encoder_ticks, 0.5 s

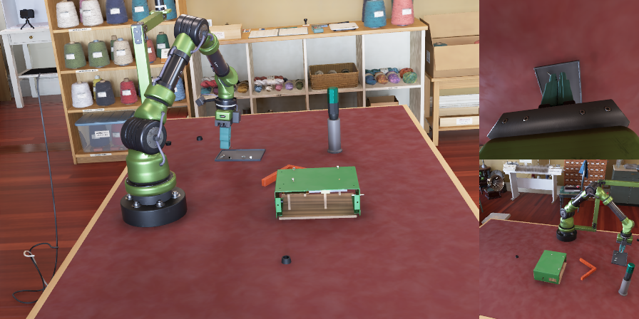R joints -52 38 20 96 -23 58 66, 152 421 40, -11 2 -99, 13 99 0, 6. Camera 380 -1506 680, -9 94 -34, 99 7 -8
1452,2483,2272,3144,1786,2702,2796,6

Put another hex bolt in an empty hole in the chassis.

1630,2466,2269,3130,1867,2878,2666,0
